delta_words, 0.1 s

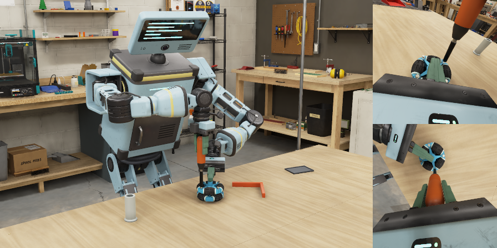R 52 494 1715, -1 100 -1, 62 0 -78, 34. L 90 623 1752, -11 29 -95, -99 0 12, 0. Base. Camera 707, 0 22 98, 100 1 0

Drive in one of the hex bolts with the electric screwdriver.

R left 1 down 7 near 1 tipright 1 close 34 L down 8 tipaway 1 B500500500
